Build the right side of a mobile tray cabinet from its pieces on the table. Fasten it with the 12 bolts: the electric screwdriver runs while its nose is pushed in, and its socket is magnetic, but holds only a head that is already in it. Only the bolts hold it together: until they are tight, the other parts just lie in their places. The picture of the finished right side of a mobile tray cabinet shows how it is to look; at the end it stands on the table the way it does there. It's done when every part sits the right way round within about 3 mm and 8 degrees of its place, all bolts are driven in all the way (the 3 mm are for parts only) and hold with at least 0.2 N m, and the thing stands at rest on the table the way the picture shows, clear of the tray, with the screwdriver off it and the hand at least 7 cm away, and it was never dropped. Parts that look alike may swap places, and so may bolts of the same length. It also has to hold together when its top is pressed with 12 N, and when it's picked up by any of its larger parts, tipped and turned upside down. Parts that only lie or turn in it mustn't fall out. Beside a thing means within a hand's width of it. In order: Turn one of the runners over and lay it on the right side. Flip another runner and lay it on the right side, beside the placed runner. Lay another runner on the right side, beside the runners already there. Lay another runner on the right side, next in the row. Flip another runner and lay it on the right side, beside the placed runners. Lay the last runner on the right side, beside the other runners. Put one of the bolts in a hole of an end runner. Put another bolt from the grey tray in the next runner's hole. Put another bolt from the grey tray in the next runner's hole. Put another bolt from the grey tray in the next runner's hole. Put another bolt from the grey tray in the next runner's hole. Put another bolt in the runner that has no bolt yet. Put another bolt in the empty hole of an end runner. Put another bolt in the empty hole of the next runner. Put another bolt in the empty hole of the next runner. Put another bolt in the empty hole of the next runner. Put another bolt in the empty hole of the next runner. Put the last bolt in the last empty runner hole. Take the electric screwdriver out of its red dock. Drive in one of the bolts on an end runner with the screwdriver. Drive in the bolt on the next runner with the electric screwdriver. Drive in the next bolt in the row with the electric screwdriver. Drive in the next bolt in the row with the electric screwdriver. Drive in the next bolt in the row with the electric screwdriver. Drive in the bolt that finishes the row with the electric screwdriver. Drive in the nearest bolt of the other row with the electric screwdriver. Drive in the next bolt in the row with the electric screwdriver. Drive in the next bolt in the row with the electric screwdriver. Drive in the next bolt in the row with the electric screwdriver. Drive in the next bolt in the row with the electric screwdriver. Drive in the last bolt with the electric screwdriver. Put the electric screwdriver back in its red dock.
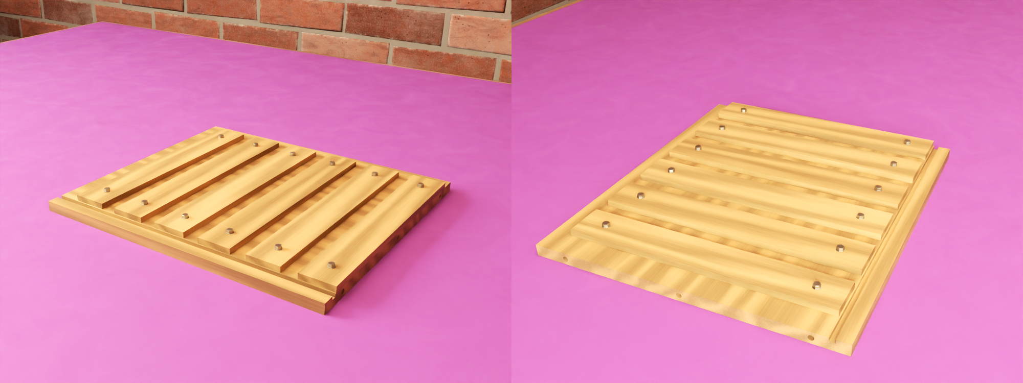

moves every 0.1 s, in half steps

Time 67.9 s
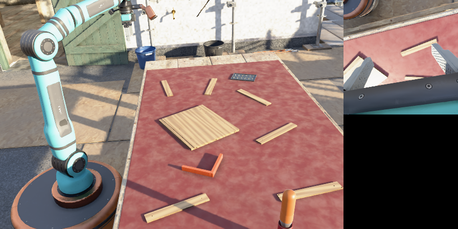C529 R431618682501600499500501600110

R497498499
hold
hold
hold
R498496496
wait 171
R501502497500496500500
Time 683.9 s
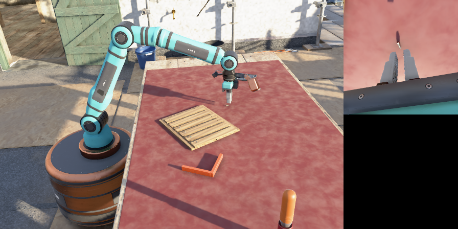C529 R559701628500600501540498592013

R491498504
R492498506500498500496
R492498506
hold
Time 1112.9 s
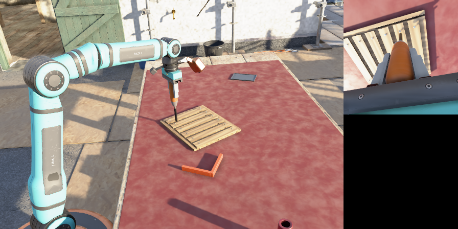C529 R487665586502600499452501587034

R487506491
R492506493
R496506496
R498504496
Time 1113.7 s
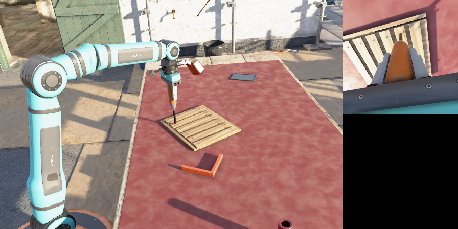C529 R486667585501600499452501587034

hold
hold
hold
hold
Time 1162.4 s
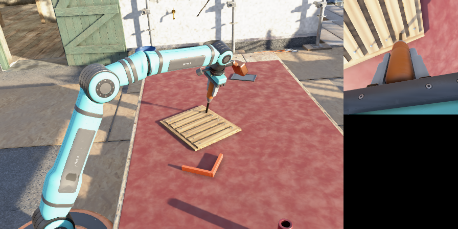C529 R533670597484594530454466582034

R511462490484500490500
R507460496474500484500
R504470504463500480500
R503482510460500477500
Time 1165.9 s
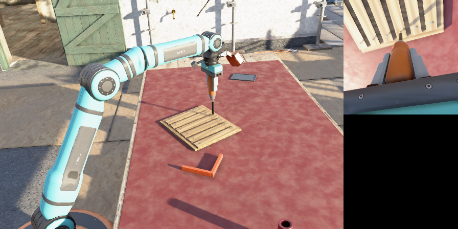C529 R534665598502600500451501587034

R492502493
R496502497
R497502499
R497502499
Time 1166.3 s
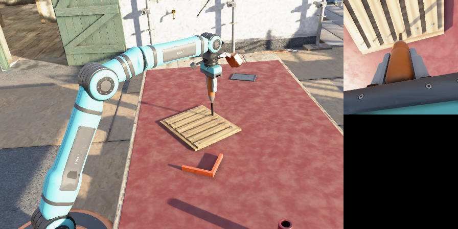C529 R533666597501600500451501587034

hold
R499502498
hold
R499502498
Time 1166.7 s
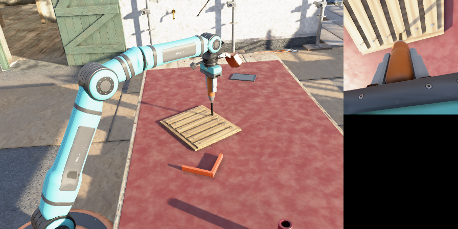C529 R533666597501600500451501587034

hold
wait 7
R499504498
R499506498
R499508498
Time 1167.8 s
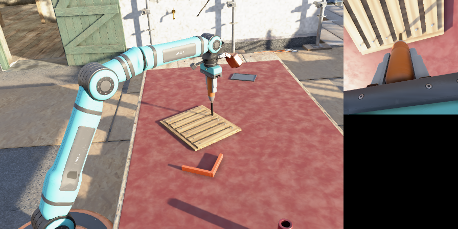C529 R533667597501600500451501587034

hold
R500508500
hold
R501508497
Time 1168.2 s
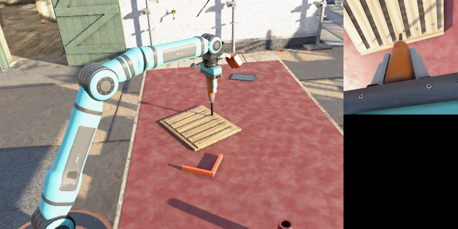C529 R533667597501600500451501587034

R498506496
R499506498
R499506498
R499508498
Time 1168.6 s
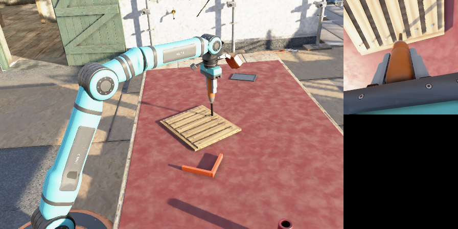C529 R533668597501600500451501587034

hold
R498508496
hold
hold
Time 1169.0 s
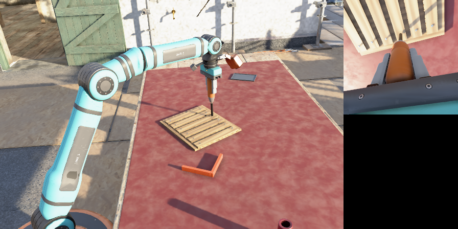C529 R533668597501600500451500587034

hold
hold
hold
hold
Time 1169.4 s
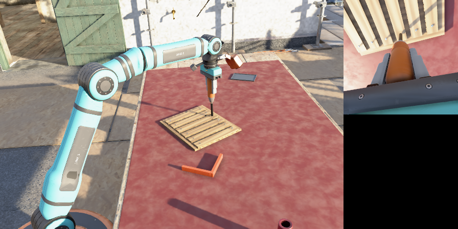C529 R533668597501600500451500587034

hold
hold
hold
R499506498
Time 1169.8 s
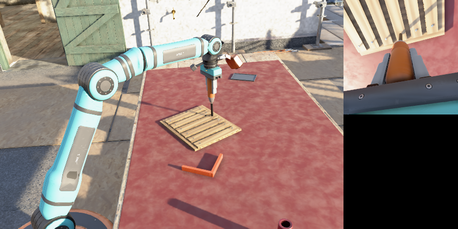C529 R533668597501600500451500587034

R499508498
hold
R499510498
hold
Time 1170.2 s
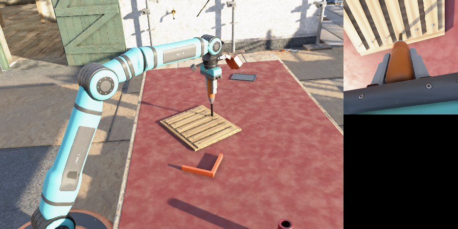C529 R533669597501600500451501587034

hold
hold
hold
R498510496
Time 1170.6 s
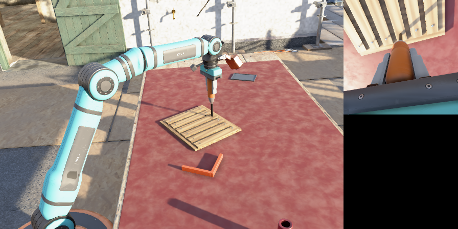C529 R533669597501600500451501587034

hold
hold
hold
hold
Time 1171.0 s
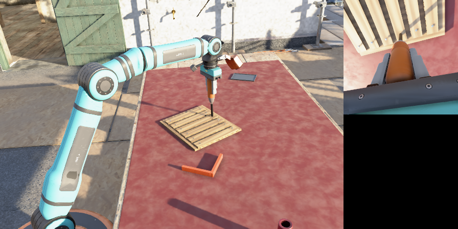C529 R533669597501600500451500587034

hold
hold
hold
R499510498
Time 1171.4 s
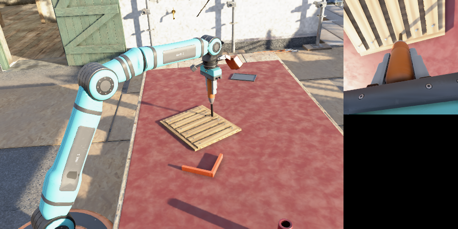C529 R533669597501600500451500587034

hold
hold
hold
hold
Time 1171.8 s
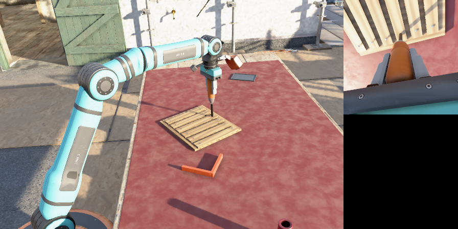C529 R533669597501600500451501587034

hold
hold
hold
hold
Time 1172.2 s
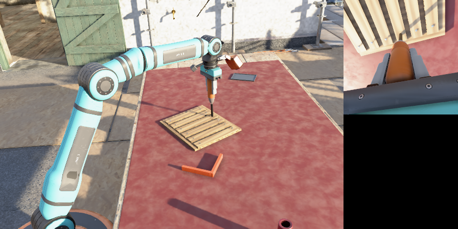C529 R533669597501600500451501587034

hold
hold
hold
hold
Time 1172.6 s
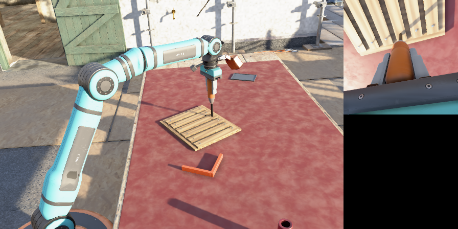C529 R533669597501600500451501587034

hold
hold
hold
hold
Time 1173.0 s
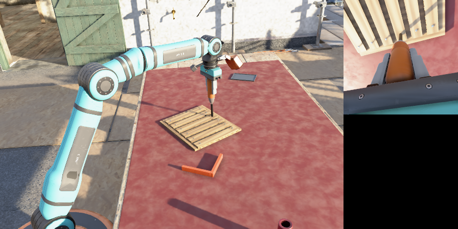C529 R533669597501600500451501587034

hold
hold
hold
R501508493500500500500
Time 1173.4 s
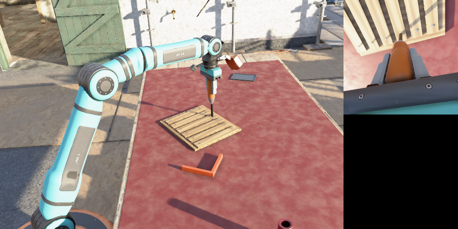C529 R533669597501600500451501587034

R505506487506500504500
R508506476515500508500
R515506463525500514500
R520504455534500519500
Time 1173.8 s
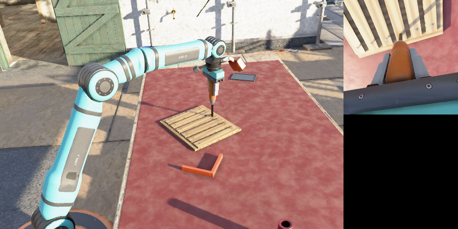C529 R535669594496599511451489587034

R524504450537500520500
R525500452534500519500
R521494456528500515500
R518486464516500510500
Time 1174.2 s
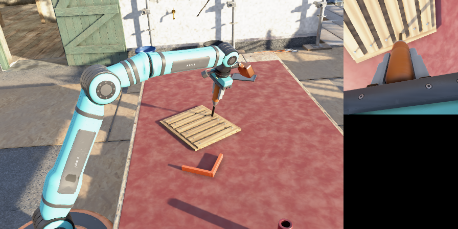C529 R538670587485594529454467582034

R513474476503500501500
R509462487489500492500
R507460496478500486500
R506470504466500481500
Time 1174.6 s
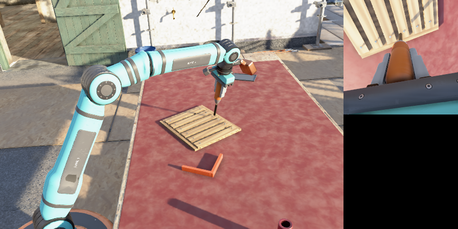C529 R540665585488596524453473584034

R504482509461500479500
R504492512461500479500
R503496510467500483500
R501500506476500487500
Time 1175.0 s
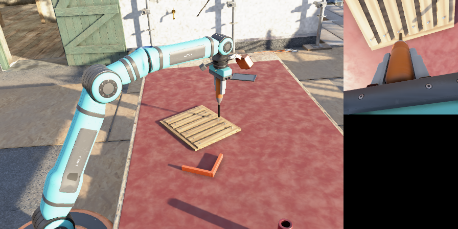C529 R541664587499600504451496587034

R499496503
R500496500493500495500
R499494498
hold
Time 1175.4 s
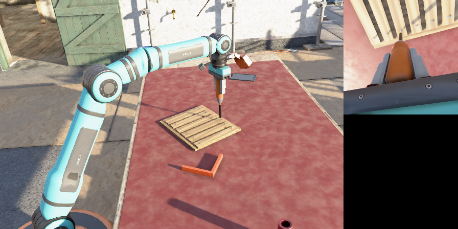C529 R542665587502600499451501587034

hold
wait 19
R494494496
R487494495
R484496495
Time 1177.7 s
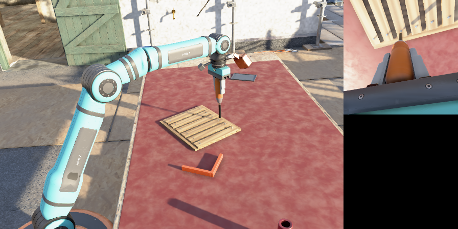C529 R541665587502600499451501587034

R485500496
R489504496
R493504499
R495502498
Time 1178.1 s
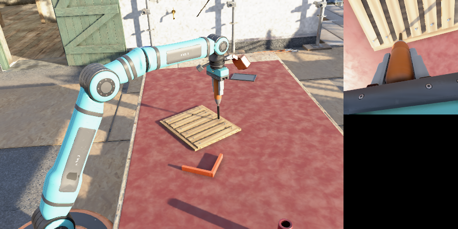C529 R539666587502600499451502587034

R497500499
R498500496
R498500496
hold
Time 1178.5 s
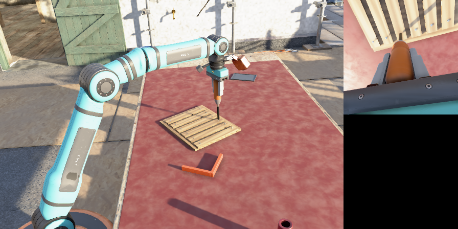C529 R539666587502600499451501587034

hold
hold
hold
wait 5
R497496499
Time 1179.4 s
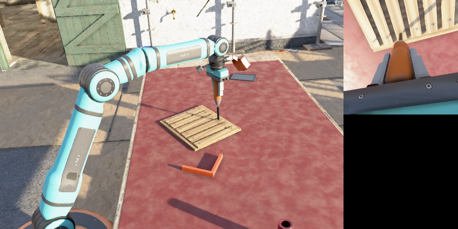C529 R539667587501600500451501587034

R497500499
R499504498
R499506498
R499508498
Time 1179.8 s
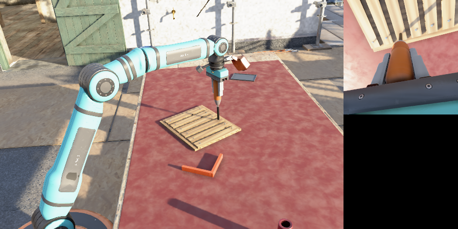C529 R539667587502600500451501587034

R499508498
hold
R499508498
hold
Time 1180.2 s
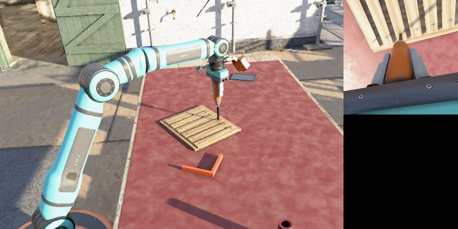C529 R539668587502600500451501587034

R499508498
hold
R499508498
hold
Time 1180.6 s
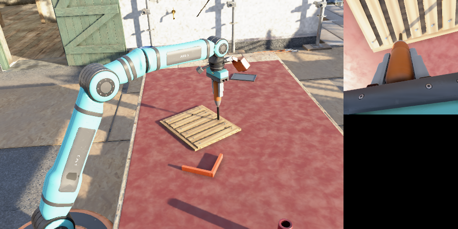C529 R539668587502600500451501587034

R499508498
hold
hold
hold
